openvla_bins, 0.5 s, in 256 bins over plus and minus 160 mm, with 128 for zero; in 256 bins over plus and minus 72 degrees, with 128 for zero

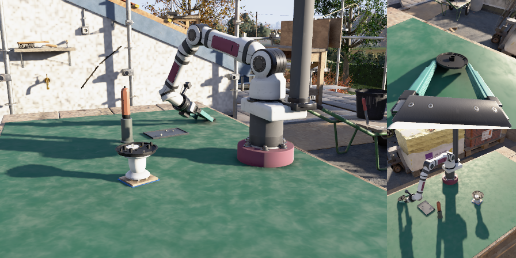R 40 -47 1732, 56 36 74, 75 16 -65, 75. Camera 391, -1 -97 -24

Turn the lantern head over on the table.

125 133 125 97 122 155 238
